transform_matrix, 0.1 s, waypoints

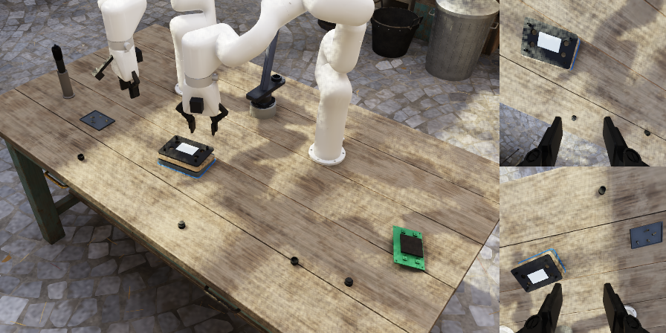R 444 -203 1005, -1 0 -100, -21 -98 0, 55. L 455 135 1015, -1 0 -100, -49 87 0, 55. Camera 1283 988 1878, -59 -48 -65, -63 77 0
right matrix: 0.978 -0.211 -0.008 0.444 -0.211 -0.978 -0.001 -0.203 -0.007 0.003 -1.000 1.005; gripper: 0.055
left matrix: -0.872 -0.489 -0.007 0.455 -0.489 0.872 -0.001 0.135 0.007 0.003 -1.000 1.015; gripper: 0.055

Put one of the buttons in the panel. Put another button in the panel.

right matrix: 0.939 -0.343 0.000 0.498 -0.343 -0.939 0.003 -0.236 -0.001 -0.003 -1.000 0.957; gripper: 0.048
left matrix: -0.665 -0.747 -0.001 0.507 -0.747 0.665 0.002 0.150 -0.001 0.002 -1.000 0.963; gripper: 0.048
